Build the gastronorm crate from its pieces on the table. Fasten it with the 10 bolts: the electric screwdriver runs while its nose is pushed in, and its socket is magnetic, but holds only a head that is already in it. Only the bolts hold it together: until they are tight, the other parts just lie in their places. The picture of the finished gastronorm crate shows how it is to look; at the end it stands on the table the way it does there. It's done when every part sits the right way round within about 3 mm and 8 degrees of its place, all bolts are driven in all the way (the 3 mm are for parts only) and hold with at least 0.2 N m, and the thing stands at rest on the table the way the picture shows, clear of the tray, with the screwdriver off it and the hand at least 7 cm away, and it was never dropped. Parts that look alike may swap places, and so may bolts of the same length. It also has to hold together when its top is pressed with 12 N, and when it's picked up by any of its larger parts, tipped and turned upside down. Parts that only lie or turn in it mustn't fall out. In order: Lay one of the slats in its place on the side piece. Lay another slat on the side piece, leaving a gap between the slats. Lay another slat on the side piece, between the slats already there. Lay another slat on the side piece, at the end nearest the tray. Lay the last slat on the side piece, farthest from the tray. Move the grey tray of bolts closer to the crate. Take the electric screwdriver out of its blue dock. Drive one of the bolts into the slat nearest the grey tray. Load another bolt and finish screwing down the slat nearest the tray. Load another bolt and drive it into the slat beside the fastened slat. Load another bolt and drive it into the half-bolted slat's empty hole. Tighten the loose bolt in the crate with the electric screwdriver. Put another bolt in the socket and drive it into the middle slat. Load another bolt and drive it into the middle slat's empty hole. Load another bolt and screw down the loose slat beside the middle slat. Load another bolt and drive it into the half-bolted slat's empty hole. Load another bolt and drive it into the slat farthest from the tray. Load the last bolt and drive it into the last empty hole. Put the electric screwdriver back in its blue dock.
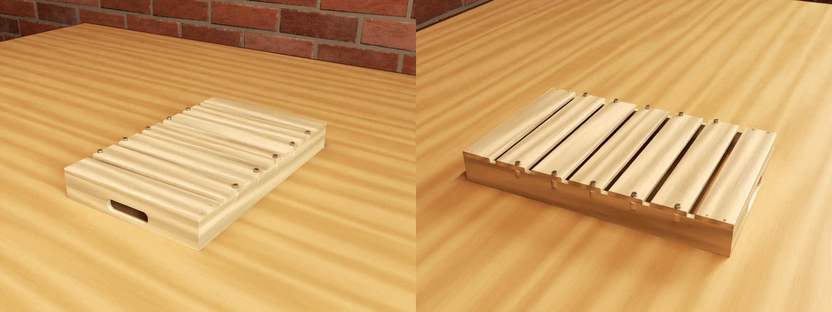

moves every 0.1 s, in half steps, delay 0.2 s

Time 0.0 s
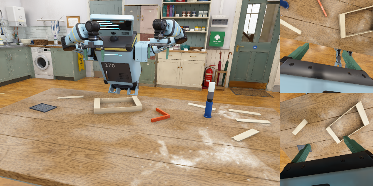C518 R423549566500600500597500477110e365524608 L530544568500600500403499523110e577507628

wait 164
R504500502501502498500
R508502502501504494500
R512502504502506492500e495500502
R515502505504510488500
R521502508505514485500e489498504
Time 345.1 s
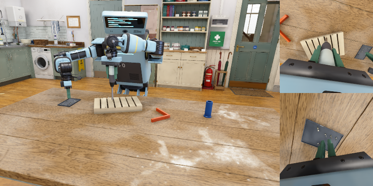C518 R375616560500600501540501408010e340556628 L458569523499600501403499523036e526525559

hold
hold
hold
hold
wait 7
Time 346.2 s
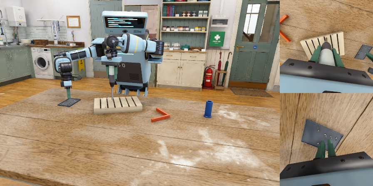C518 R375615560500600501540501408010e340556628 L458569523499600501403499523036e526525559

hold
hold
hold
hold
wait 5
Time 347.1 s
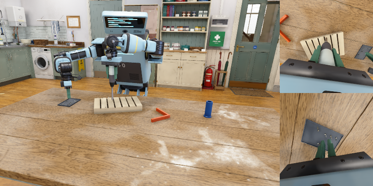C518 R375615560500600501540501408010e340556628 L458569523499600501403499523036e526525559

hold
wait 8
L500498500
R501510503 L502512501
R501524503 L502528501
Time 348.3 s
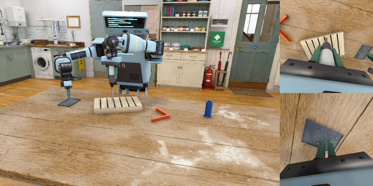C518 R375615560500600501540501408010e340556628 L458569523499600501403499523036e526525559

R503532504 L502534501e504510497
R503532504 L502528501
R501526503 L502520501
R501522503 L502516501501500498500
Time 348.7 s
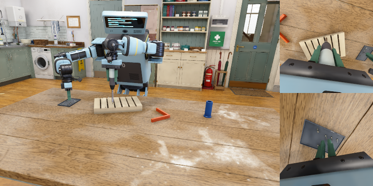C518 R375620561500600501540501408010e340557628 L458574523499600501403499523036e527528558

R501512498 L501508498
R500512500 L500510500
R500510500 L500506500
R500504500
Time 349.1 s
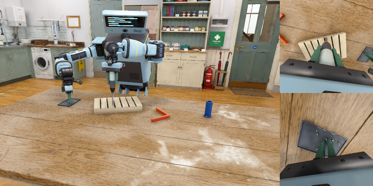C518 R376624561501600501540501408010e341559629 L459578523499600501403499523036e527529558

hold
L500504500
hold
R500502500500502500491
L497502501
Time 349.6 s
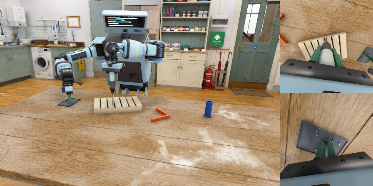C518 R376625561500600501540501408009e341559629 L459579523500600501403499523036e527530558

R500502500500500500500 L497500501
L497500501
L498500499
hold
